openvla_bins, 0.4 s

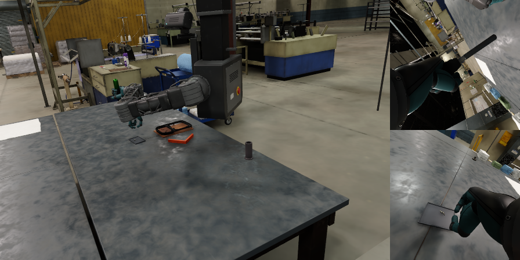R -410 -10 2045, 15 97 21, -90 22 -38, 2, tips 17 35 107, 18 60 108, 6 43 74, -10 40 66. L -540 -214 1817, -98 18 -3, 9 32 -94, 0, tips 35 -64 103, 20 -38 67, 5 -37 67, -9 -34 61. Base. Camera 772, -8 -93 -36

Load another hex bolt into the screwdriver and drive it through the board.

128 128 128 128 128 128 5 128 128 128 128 128 128 128 128 128 128 128 128 128 128 128 128 128 128 0 128 128 128 128 128 128 128 128 128 128 128 128 128 128 150
